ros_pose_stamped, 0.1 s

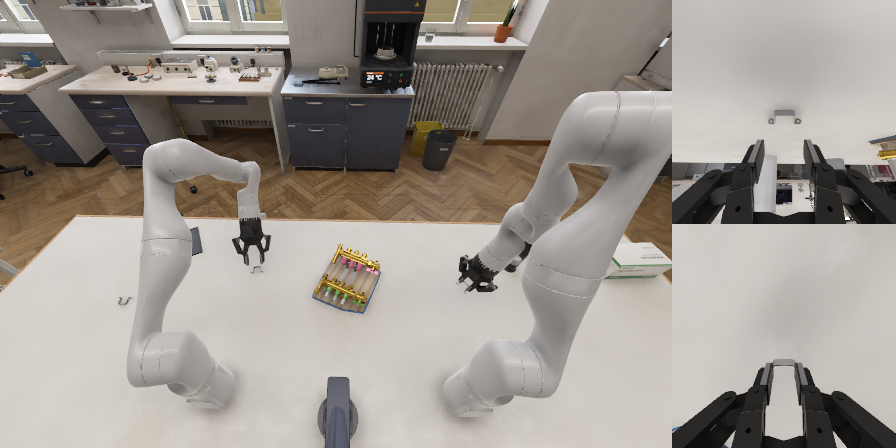R 367 -421 71, 6 8 -99, -86 -50 -9, 25. L 454 313 57, -68 -10 -73, 15 -99 0, 44. Camera -81 2 826, 68 2 -73, 3 -100 0
right_pose: {position: {x: 0.3667, y: -0.4210, z: 0.0708}, orientation: {x: -0.865, y: 0.500, z: -0.007, w: 0.050}}
right_gripper: {position: 0.0253}
left_pose: {position: {x: 0.4536, y: 0.3130, z: 0.0572}, orientation: {x: 0.927, y: 0.068, z: -0.367, w: 0.027}}
left_gripper: {position: 0.0441}

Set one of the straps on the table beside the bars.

right_pose: {position: {x: 0.3759, y: -0.3983, z: 0.0697}, orientation: {x: -0.921, y: 0.381, z: -0.014, w: 0.079}}
right_gripper: {position: 0.0004}
left_pose: {position: {x: 0.4536, y: 0.3131, z: 0.0573}, orientation: {x: 0.927, y: 0.068, z: -0.367, w: 0.028}}
